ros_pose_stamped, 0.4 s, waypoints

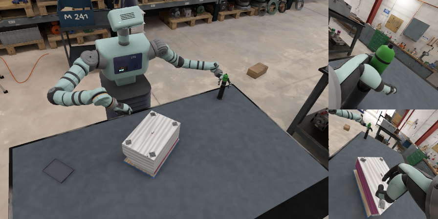R 467 -147 296, -18 8 -98, 36 93 1, 4, tips 15 27 91, 15 52 91, 6 37 62. L 310 661 158, 75 -63 -22, -64 -77 5, 62, tips 13 -2 105, 18 -77 105, 4 -77 105. Base. Camera 1306 -353 1151, -64 34 -69, 42 90 5
right_pose: {position: {x: 0.4674, y: -0.1471, z: 0.2958}, orientation: {x: -0.182, y: -0.978, z: -0.024, w: 0.099}}
right_gripper: {position: 0.0044}
right_thumb: {thumb_x: 0.0145, thumb_y: 0.0273, thumb_z: 0.0908}
right_index: {index_x: 0.0151, index_y: 0.0519, index_z: 0.0912}
right_middle: {middle_x: 0.0056, middle_y: 0.0367, middle_z: 0.0619}
left_pose: {position: {x: 0.3098, y: 0.6611, z: 0.1581}, orientation: {x: 0.739, y: -0.249, z: 0.582, w: 0.231}}
left_gripper: {position: 0.0618}
left_thumb: {thumb_x: 0.0126, thumb_y: -0.0025, thumb_z: 0.1050}
left_index: {index_x: 0.0178, index_y: -0.0769, index_z: 0.1054}
left_middle: {middle_x: 0.0037, middle_y: -0.0769, middle_z: 0.1054}
base: {forward: 0.0000, left: 0.0000, turn_left: 0.000}

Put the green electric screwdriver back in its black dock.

right_pose: {position: {x: 0.4674, y: -0.1469, z: 0.2958}, orientation: {x: -0.182, y: -0.978, z: -0.024, w: 0.099}}
right_gripper: {position: 0.0043}
right_thumb: {thumb_x: 0.0146, thumb_y: 0.0274, thumb_z: 0.0909}
right_index: {index_x: 0.0151, index_y: 0.0519, index_z: 0.0911}
right_middle: {middle_x: 0.0056, middle_y: 0.0368, middle_z: 0.0621}
left_pose: {position: {x: 0.2879, y: 0.6807, z: 0.1667}, orientation: {x: 0.739, y: -0.249, z: 0.583, w: 0.230}}
left_gripper: {position: 0.0718}
left_thumb: {thumb_x: 0.0126, thumb_y: 0.0025, thumb_z: 0.1050}
left_index: {index_x: 0.0178, index_y: -0.0819, index_z: 0.1054}
left_middle: {middle_x: 0.0037, middle_y: -0.0819, middle_z: 0.1054}
base: {forward: 0.0000, left: 0.0002, turn_left: 0.000}
